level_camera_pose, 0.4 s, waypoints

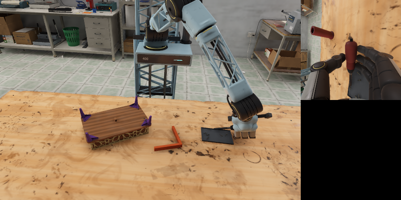R 456 637 730, 36 79 50, -5 55 -83, 29, tips 0 -26 175, 30 25 177, 0 26 177, -30 24 178. Camera 702, 1 56 83, 100 -2 0
R614659433536579550495555417029t500500500i500500500m500500500r500500500

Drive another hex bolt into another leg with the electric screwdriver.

R611661433536579550495555417014t500520492i500488496m500489496r500491497
